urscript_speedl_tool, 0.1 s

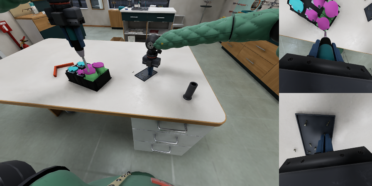R 78 429 614, 0 100 0, 88 0 -47, 2. L -269 170 461, 1 100 0, 99 -1 -10, 36. Base. Camera 444, 0 72 70, 100 0 0

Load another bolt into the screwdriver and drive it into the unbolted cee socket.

speedl(in_tool([0.000, 0.000, 0.000, 0.00, 0.00, 0.00]), a=5) # right
rq_move(255) # right
speedl(in_tool([0.000, 0.000, 0.000, 0.00, 0.00, 0.00]), a=5) # left
rq_move(186) # left
set_base([0.000, 0.000, 0.00])
